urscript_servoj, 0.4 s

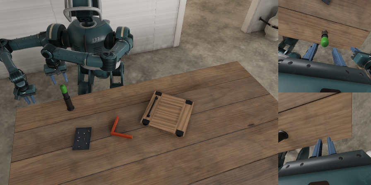R joints 83 73 -90 116 -94 85 22, 390 -330 862, 0 0 -100, 35 -94 -1, 18. L joints 103 -6 -82 87 -78 97 117, 343 -120 1013, 0 0 -100, 38 -92 0, 52. Torso joints 334. Base. Camera 1171 401 1847, -68 -5 -73, -8 100 0
servoj([1.4529, 1.2755, -1.5635, 2.0212, -1.6455, 1.4871, 0.3858]) # right
rq_move(214) # right
servoj([1.7913, -0.1058, -1.4303, 1.5173, -1.3567, 1.6964, 2.0472]) # left
rq_move(133) # left
set_torso([0.334])
set_base([0.000, 0.000, 0.0000])

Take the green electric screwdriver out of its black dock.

servoj([1.7444, -0.1025, -1.4788, 1.5444, -1.3998, 1.6488, 2.0566]) # left
set_base([0.000, 0.000, -0.0001])
